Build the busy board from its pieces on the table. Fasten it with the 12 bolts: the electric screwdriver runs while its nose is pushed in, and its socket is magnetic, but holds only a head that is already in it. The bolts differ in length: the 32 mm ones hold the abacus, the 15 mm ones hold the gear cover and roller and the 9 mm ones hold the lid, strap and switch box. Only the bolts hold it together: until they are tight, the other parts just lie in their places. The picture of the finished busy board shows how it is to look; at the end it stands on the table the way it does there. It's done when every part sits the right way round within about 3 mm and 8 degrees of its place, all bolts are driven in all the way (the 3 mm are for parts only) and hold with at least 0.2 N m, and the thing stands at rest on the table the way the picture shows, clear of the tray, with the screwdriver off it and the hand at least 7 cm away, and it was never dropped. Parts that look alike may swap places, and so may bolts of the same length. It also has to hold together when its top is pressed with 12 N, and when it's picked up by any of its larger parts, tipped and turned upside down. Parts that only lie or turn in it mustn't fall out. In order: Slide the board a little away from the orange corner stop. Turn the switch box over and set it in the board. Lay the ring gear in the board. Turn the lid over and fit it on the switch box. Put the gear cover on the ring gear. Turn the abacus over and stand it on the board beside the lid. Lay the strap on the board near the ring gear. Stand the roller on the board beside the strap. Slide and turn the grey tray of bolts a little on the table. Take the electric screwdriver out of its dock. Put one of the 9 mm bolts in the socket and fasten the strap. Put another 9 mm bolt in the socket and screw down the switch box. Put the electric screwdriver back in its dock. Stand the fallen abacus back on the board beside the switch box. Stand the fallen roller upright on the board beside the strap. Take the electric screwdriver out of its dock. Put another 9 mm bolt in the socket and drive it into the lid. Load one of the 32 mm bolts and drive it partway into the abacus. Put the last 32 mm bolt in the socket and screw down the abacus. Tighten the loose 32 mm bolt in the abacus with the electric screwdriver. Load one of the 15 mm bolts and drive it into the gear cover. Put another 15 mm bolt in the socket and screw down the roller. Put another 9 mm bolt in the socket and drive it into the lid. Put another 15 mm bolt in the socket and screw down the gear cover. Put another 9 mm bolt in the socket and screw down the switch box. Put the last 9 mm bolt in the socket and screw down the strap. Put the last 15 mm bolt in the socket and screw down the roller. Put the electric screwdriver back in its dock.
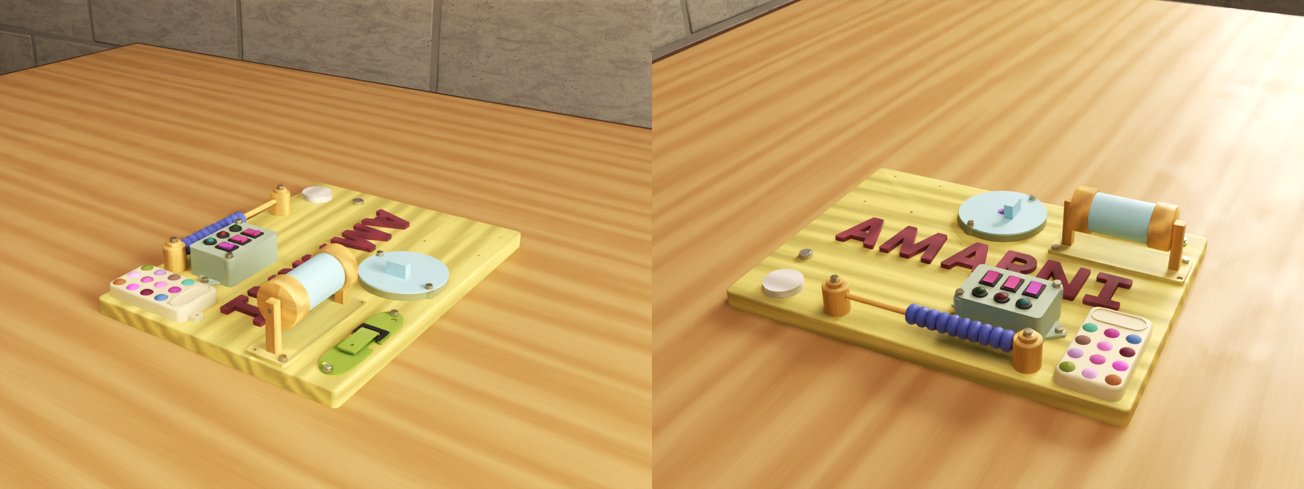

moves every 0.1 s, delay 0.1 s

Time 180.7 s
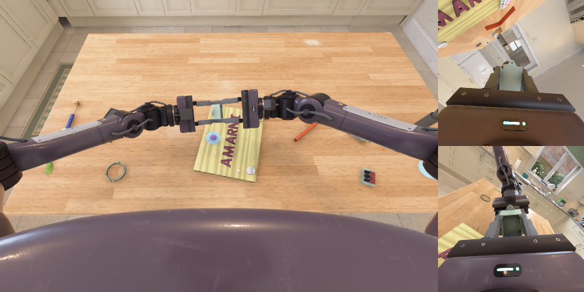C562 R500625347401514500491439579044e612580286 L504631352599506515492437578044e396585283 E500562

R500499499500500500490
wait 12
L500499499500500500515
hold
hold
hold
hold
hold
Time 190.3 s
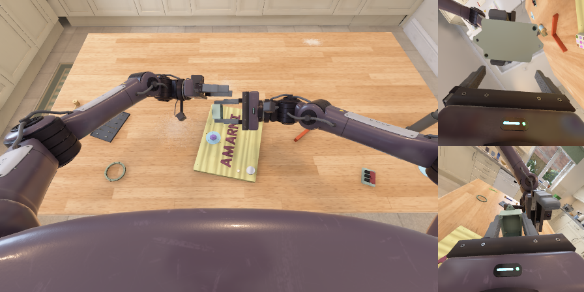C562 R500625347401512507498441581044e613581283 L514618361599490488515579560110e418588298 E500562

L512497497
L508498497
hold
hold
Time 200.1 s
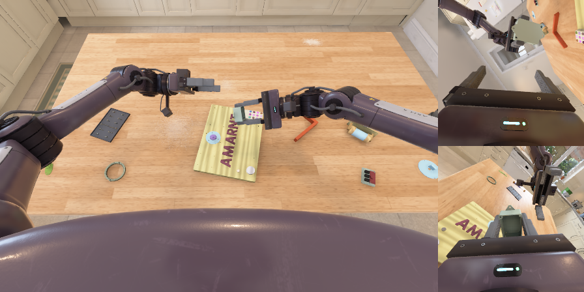C562 R518630348407536505479435573043e620572280 L501611361599491488515579560110e410585296 E500562

R510528506512491468500 L483476498
R511529505511489468500 L482475498
R511528505509488469500 L482476498
R511526506508487469500 L483476498
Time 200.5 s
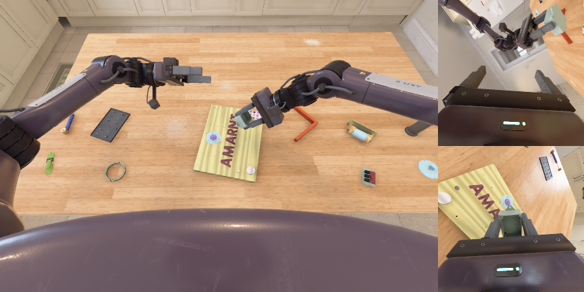C562 R523643351433574502440443556043e615562290 L494601361599491488515579560110e403581293 E500562

R512525506507486469500 L484476497
R513525506505485469500 L484476497
R512524505503485470500 L483476497
R510523504502486474500 L483476497
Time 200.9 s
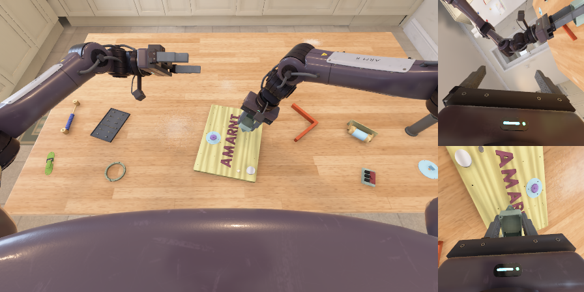C562 R529654354472596499410474535043e600556304 L487591360599491488515579560110e398577290 E500562

R507522503500489480500 L484476496
R505520502500493487500 L485477496
R504517500500497494500 L487479497
R504514499500499498500 L490483497
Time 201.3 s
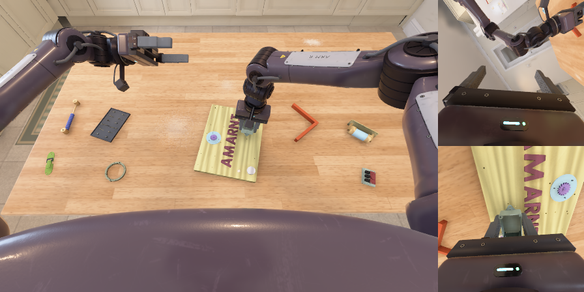C562 R532663356499600498402500521043e582556312 L479581359599490488515579560110e394573286 E500562

R502510499 L494488498
R501505499 L497493498
hold
R500500499
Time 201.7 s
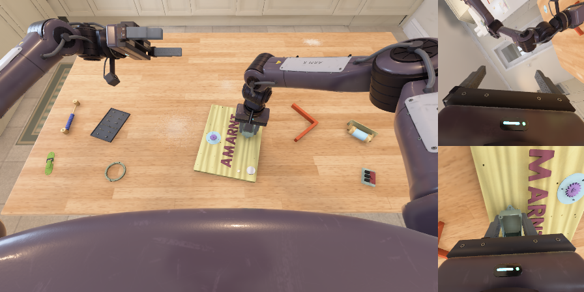C562 R532667356500600498402500520044e579558312 L476577359599490488515579560110e392571285 E500562

hold
hold
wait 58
R501501498
R501502498
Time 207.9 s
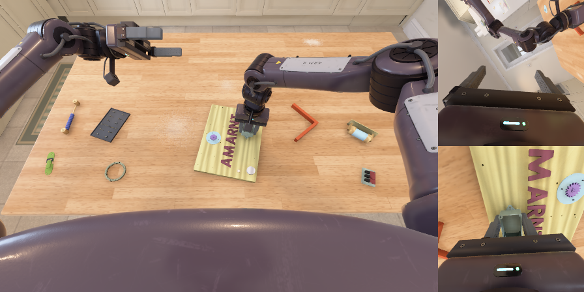C562 R532667356500600498402500520044e579559312 L476577359599490488515579560110e392571285 E500562

R502503498
R502503498
R502503498
R502502499
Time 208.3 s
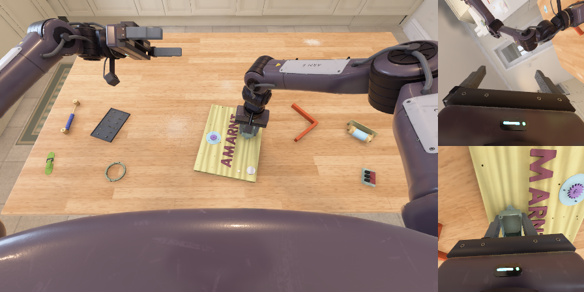C562 R533669356500600498402500520044e579559312 L476577359599490488515579560110e392571285 E500562

R502502499
hold
R501501498
R501501499
hold
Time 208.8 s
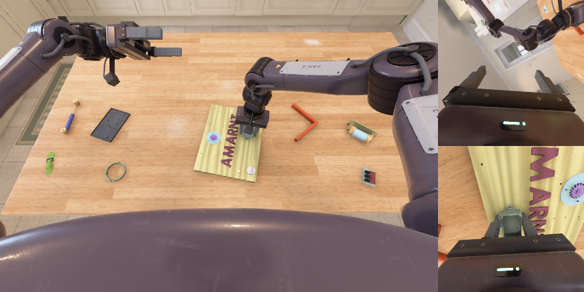C562 R533669356500600498402500520044e579560312 L476577359599490488515579560110e392571285 E500562

hold
R500500499
R500500498
R500500497
R501500497
